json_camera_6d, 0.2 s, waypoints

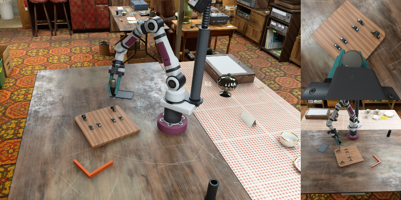R -213 -49 1528, -20 98 6, -93 -21 29, 32. Camera 932, 3 -85 -52
{"arm": {"position": [-0.213, -0.049, 1.528], "rotation": [-0.296, 0.001, -0.955, -0.934, -0.210, 0.290], "gripper": 0.032}}

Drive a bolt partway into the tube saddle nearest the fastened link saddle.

{"arm": {"position": [-0.213, -0.046, 1.530], "rotation": [-0.297, 0.002, -0.955, -0.933, -0.211, 0.290], "gripper": 0.000}}
